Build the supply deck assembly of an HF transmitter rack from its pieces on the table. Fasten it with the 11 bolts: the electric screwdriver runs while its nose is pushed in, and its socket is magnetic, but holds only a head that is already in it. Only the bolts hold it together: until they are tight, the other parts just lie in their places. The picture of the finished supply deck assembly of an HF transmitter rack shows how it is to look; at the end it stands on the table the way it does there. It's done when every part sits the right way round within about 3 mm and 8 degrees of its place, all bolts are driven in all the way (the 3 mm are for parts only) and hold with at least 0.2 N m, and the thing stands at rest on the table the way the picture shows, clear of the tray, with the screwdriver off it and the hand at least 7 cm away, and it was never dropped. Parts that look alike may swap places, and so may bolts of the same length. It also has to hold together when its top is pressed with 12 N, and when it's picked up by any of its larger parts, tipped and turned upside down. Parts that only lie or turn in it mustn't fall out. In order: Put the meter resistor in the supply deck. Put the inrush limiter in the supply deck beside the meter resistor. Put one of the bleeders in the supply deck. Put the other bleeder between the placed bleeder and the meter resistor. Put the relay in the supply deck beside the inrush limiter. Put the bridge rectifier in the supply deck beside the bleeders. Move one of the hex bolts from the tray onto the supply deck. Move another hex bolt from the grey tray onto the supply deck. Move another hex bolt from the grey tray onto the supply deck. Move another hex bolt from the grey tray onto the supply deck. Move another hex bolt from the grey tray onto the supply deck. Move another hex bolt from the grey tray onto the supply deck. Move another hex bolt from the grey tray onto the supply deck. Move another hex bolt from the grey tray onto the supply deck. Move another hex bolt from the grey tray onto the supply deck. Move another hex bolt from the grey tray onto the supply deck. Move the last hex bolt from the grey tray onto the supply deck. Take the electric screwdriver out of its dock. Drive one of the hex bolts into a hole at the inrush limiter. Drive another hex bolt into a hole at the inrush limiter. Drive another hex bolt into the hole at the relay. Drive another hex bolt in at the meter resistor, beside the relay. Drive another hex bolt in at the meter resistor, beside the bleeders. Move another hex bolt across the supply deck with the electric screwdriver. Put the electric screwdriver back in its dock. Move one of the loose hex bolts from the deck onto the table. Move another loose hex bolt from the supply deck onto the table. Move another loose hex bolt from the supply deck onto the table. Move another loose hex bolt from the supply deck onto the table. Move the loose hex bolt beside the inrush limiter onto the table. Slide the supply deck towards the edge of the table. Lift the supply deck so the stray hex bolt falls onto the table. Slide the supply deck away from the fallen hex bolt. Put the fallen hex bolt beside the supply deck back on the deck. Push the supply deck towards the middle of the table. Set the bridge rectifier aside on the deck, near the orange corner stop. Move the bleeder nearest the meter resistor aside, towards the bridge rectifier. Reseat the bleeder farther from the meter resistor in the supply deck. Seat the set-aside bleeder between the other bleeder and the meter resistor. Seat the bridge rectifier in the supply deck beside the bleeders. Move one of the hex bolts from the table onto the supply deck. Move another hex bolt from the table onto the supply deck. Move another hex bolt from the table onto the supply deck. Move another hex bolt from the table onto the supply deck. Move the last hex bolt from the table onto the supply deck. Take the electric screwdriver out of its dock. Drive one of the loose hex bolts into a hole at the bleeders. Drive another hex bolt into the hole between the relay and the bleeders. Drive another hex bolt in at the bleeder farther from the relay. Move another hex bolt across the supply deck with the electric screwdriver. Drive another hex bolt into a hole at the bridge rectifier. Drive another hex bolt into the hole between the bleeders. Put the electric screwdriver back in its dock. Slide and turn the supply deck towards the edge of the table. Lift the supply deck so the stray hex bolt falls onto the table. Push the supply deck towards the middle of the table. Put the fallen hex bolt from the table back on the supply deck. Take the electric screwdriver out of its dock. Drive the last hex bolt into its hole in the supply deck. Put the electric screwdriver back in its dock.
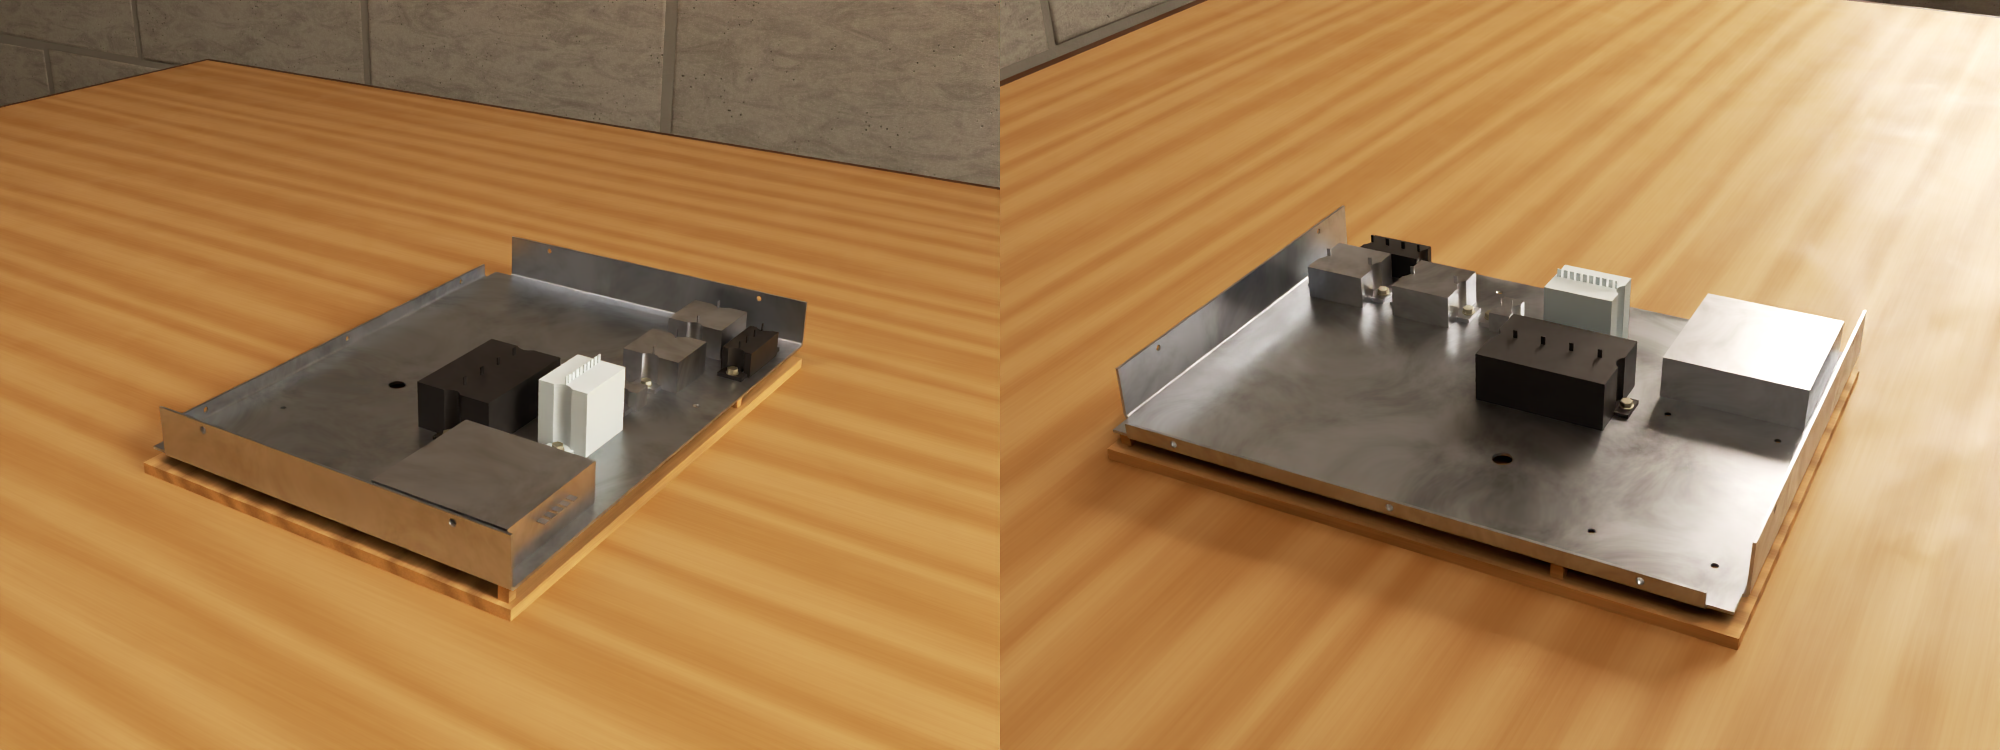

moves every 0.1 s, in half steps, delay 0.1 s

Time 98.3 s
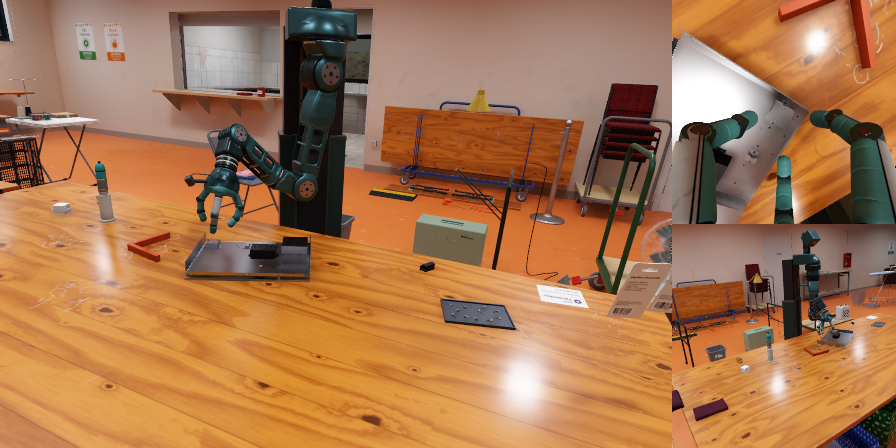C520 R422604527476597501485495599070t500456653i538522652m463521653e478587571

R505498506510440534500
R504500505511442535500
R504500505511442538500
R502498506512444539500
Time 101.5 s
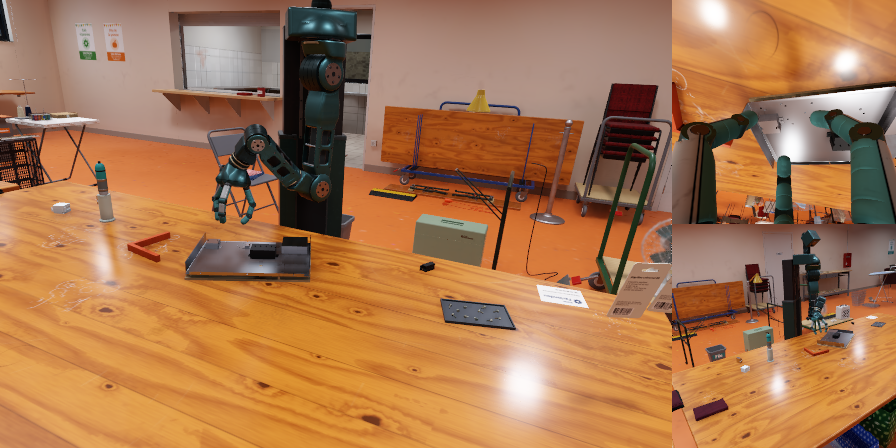C520 R428604537492596474584492446070t500456653i538522652m463522653e487588576

R512504505523434499500
R512506508520434502500
R513506513517434502500
R515506511514436504500
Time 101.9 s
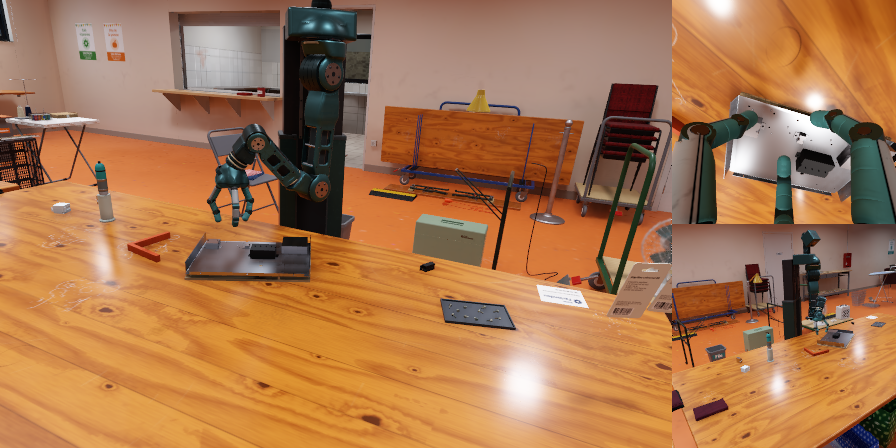C520 R431605538501599490599498490070t500456653i538522652m463522653e487588576

R513508510509444505500
R509508508507454505500
R507506505505468503500
R504502502503480503500
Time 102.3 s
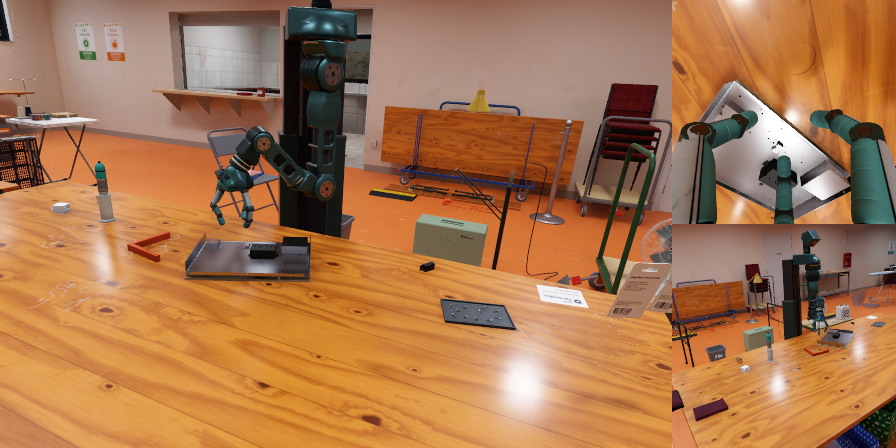C520 R434606541501600499595500531070t500456653i538522652m463522653e491588580

hold
R501500502500498500500
hold
hold
hold
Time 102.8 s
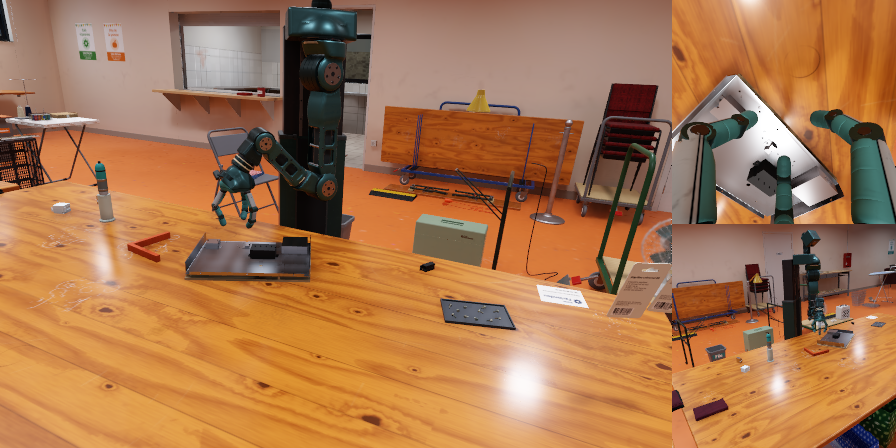C520 R434607541500600500592500540070t500456653i538522652m463522653e493588581

hold
R500498500
R500488500e499490498
R500474500e499474498
R500460500e500458500
R500450500e500448500
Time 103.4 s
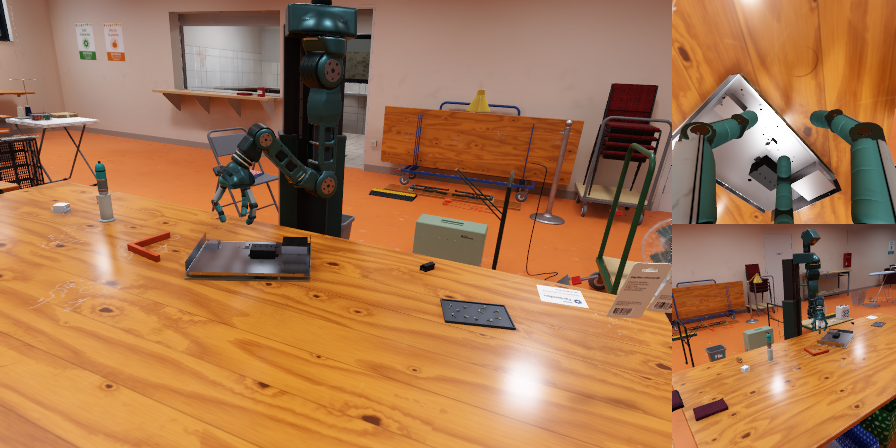C520 R434603541500600500592500540070t500456653i538522652m463522653e492586580

R500440500e500438500
R500434500e501430502
R499432498e505420503
R499432498e508412506
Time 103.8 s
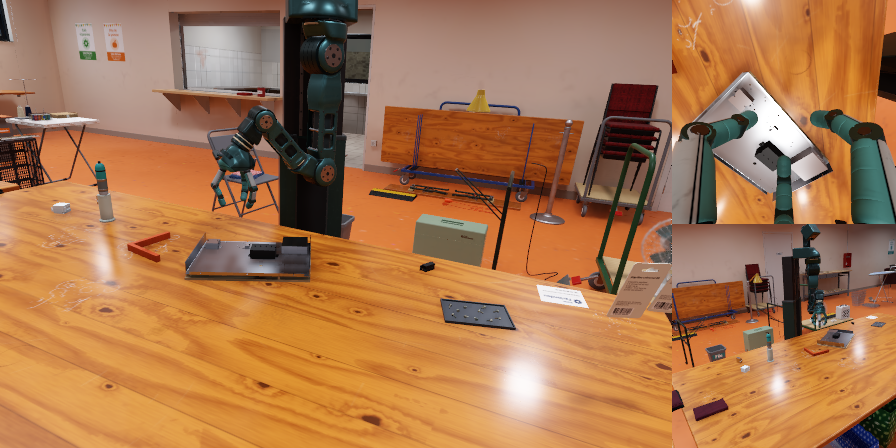C520 R434590541499600500592501540070t500456653i538522652m463522653e491576580

R499436498e512408508
R499446498e516408513
R497456500e520412515
R497468500e520424515
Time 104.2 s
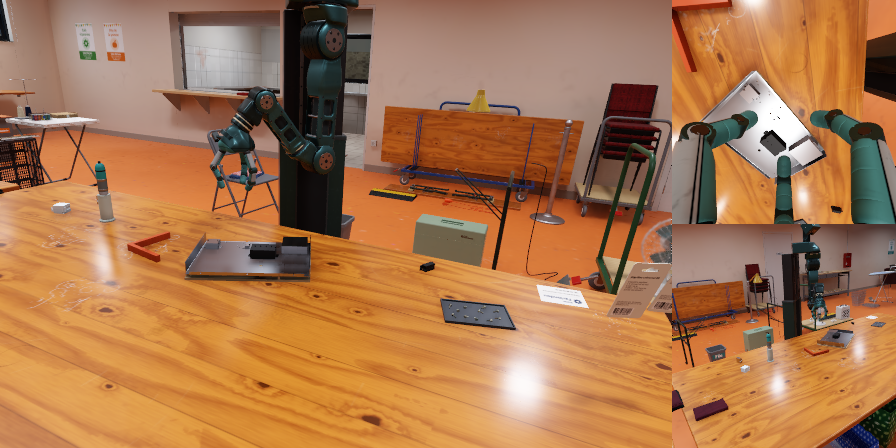C520 R434577541498600499592502540070t500456653i538522652m463522653e490566579

R499484498e518442516
Re516462513
R500500500
hold
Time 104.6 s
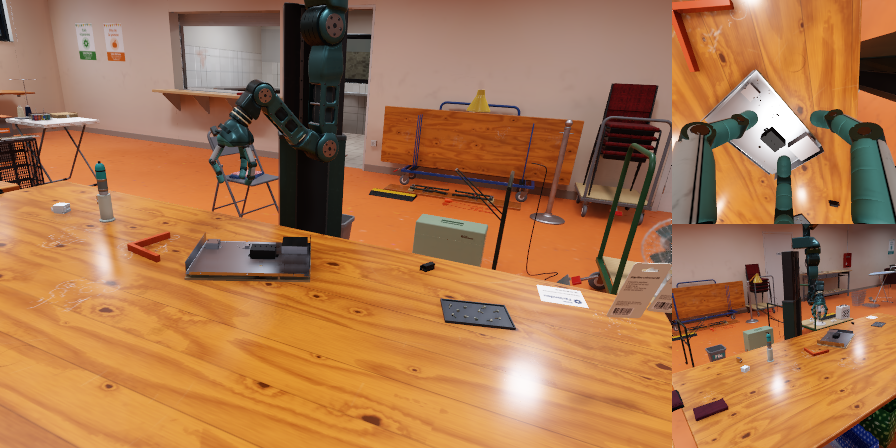C520 R434574541500600500592500540070t500456653i538522652m463522653e492556580

hold
hold
hold
hold
R502498499 B498500505
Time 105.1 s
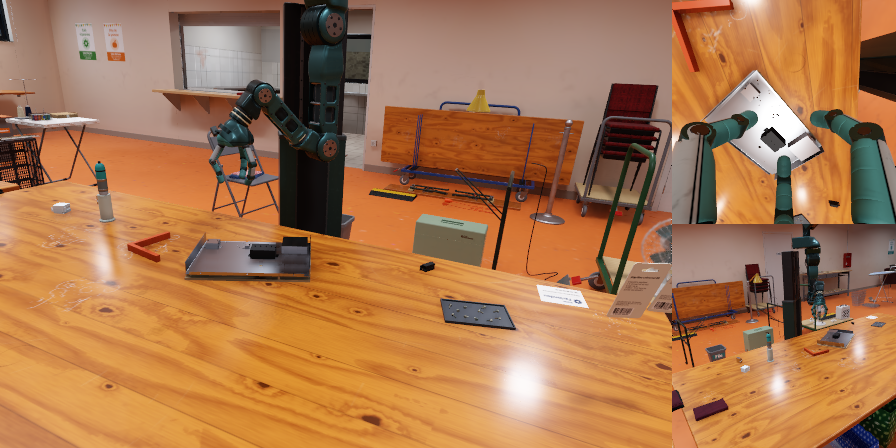C520 R434575541500600500592500540070t500456653i538522652m463522653e493556581

R506498495500498500500 B495500514
R512500490500494500500 B491500525
R517500489500492500500 B487500535
R521500488500490500500 B483499545
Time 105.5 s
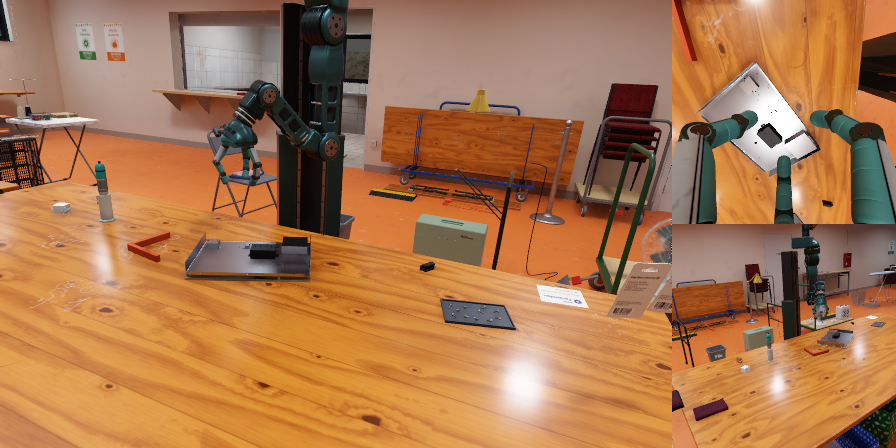C520 R438575539500600500589500546070t500456653i538522652m463522653e493556583

R522498489500490500500 B479499553
R521498491500492500500 B476499560
R519500492500492500500 B474498567
R518500493499492498500 B472498574
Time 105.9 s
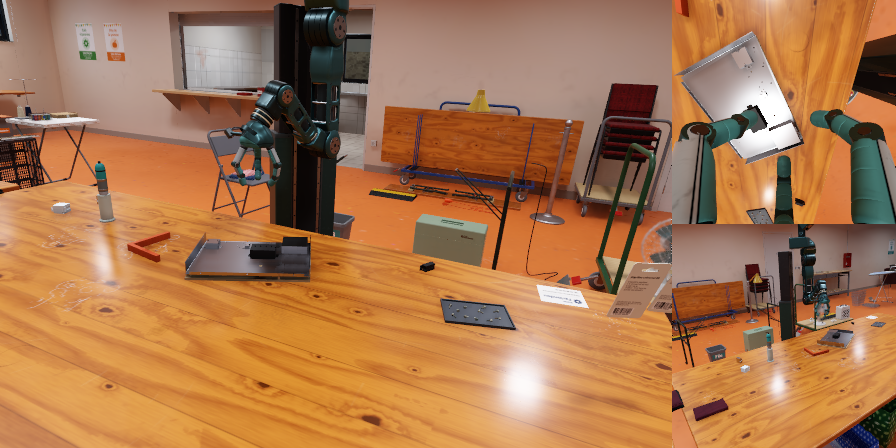C520 R451574539499600501576500565070t500456653i538522652m463522653e494556593

R516500494499494498500 B470498577
R512500495500496500500 B469498579
R509500498500496500500 B468497583
R507500499 B468497583
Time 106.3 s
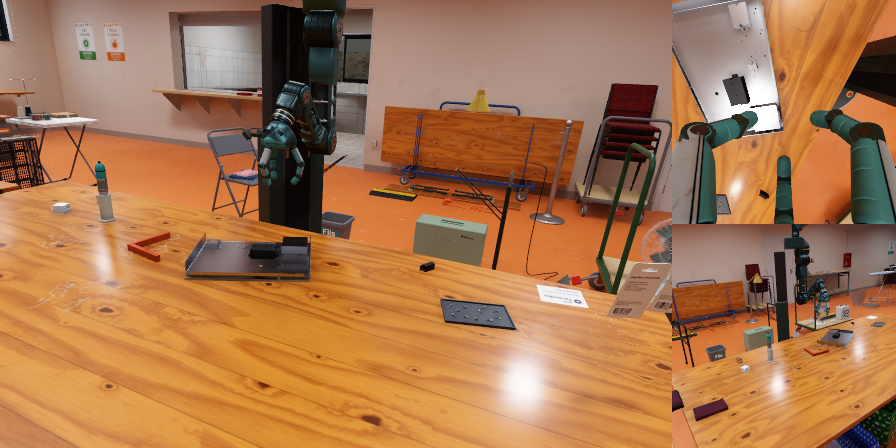C520 R465574544499600500556500583070t500456653i538522652m463522653e492556608

B468497582
B469498579
R496500498 B470498576
R493500498500502500500 B472498573
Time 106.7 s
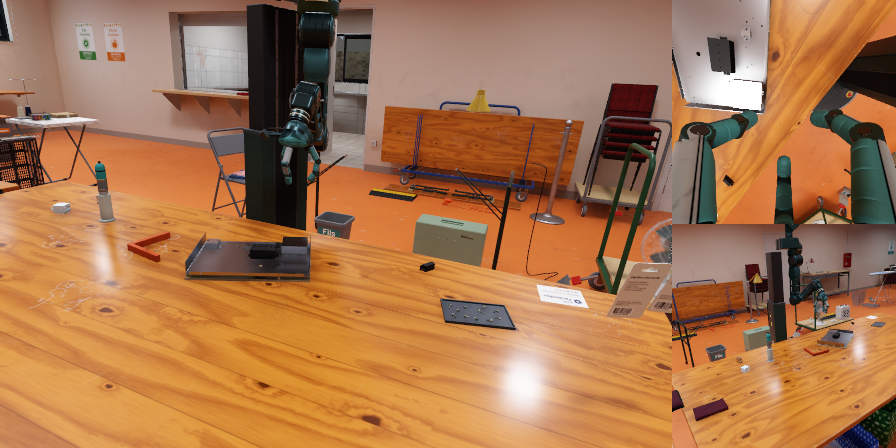C520 R476574553499600500534500594070t500456653i538522652m463522653e485556622

R490500498500504500500 B474498568
R489500496500504500500 B477498560
R485500494500506500500 B480498552
R481500493500506500500 B483499543
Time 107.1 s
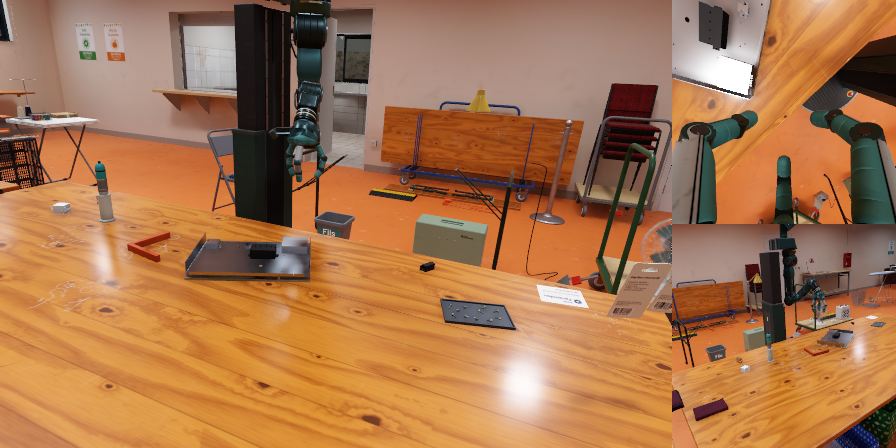C520 R480574562500600500517500599070t500456653i538522652m463522653e478556631

R480500491500508500500 B486499534
R480500491500508500500 B490499525
R478500492500508500500 B494499516
R478500492501508502500 B497499507
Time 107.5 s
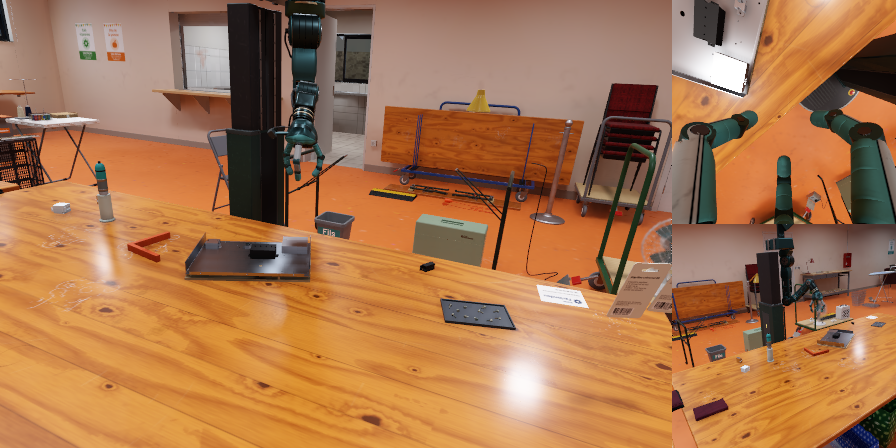C520 R478574564500600500513500599070t500456653i538522652m463522653e474556635

R481500493501508502500 B493499501
R485500494500508500500 B483499500
R486500499 B472499499
R484498503 B461500496
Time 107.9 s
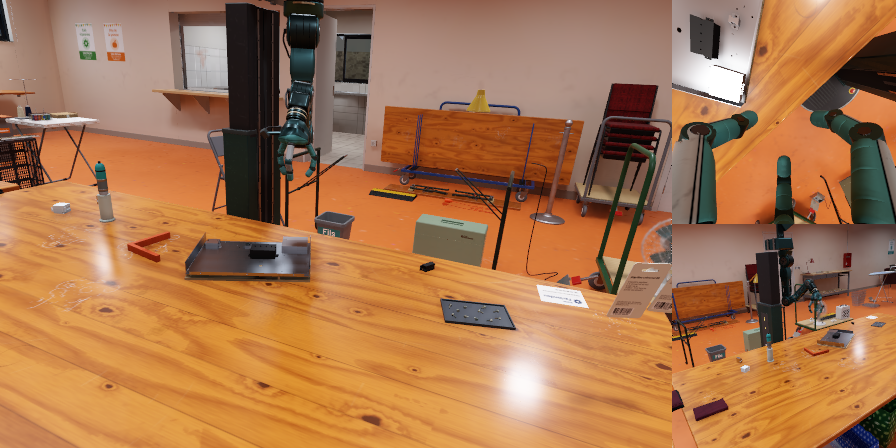C520 R471575565499600500518500598070t500456653i538522652m463522653e471556635

R487498503500502500500 B452500495
R491498502 B444500497
B438500498
B434500497
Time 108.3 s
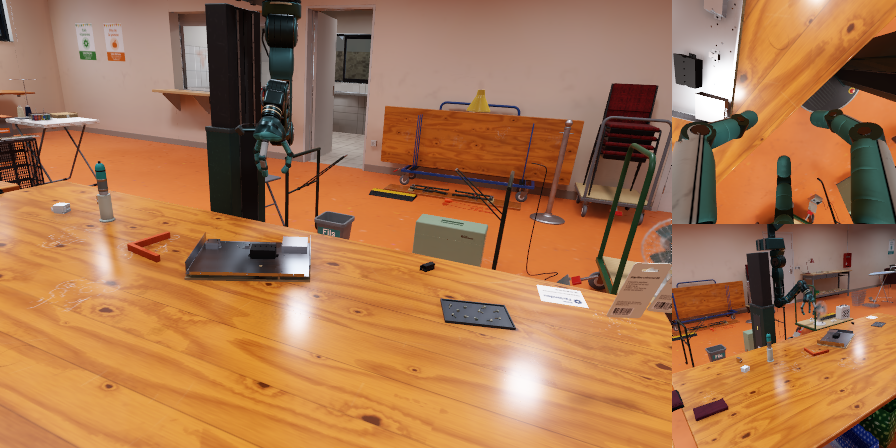C520 R450574574499600500519500598070t500456653i538522652m463522653e453556642

B432500497
B430500498
R501500502 B432501498
B435501498
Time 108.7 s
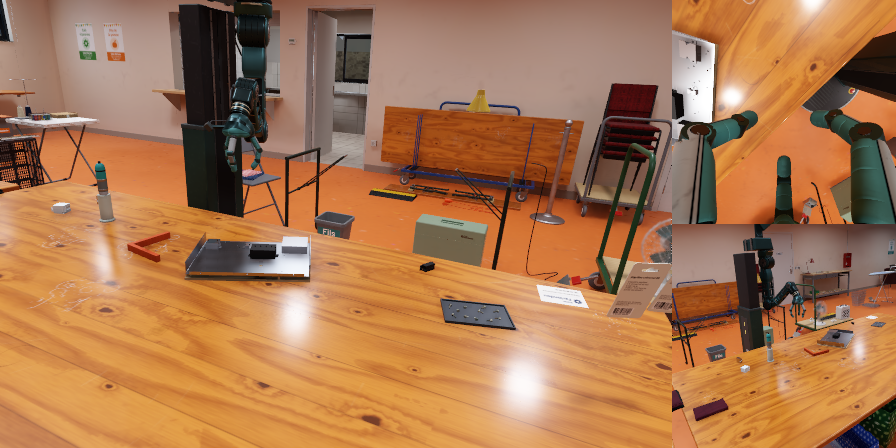C520 R423574585499600500519500598070t500456653i538522652m463522653e427556654

B440501499
R504500499 B447500500
R504500499500498500500 B455500500
B464500500
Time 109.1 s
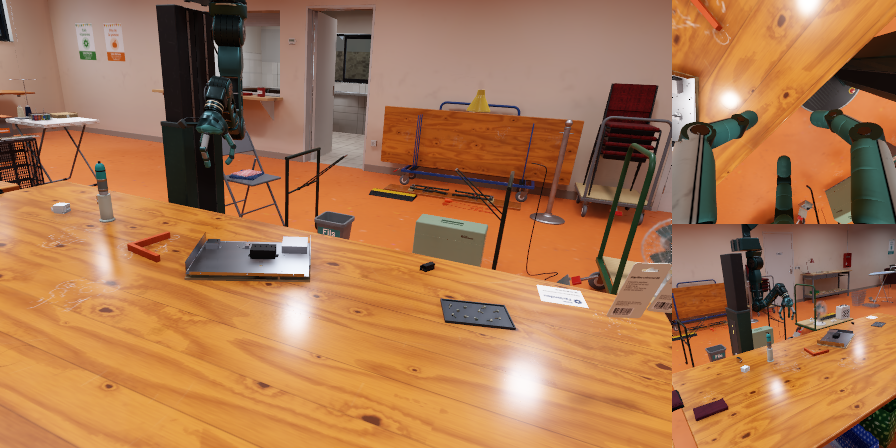C520 R401574595500600500519500598070t500456653i538522652m463522653e404556664

B474500500
B486500500
B496500499
R504502499 B501500496
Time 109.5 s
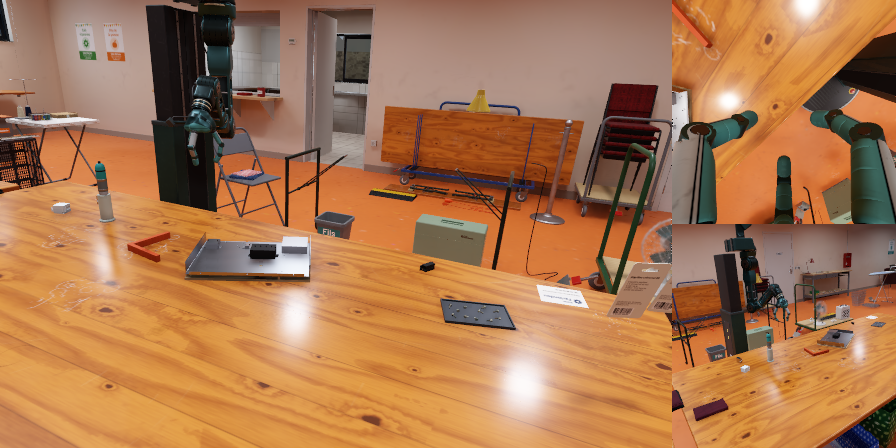C520 R392574599500600500519500598070t500456653i538522652m463522653e393556669

R500502497500502500500 B503500490
R490500498500504500500 B504500482
R483498498500506500500 B504500474
R480498498500508500500 B505500467
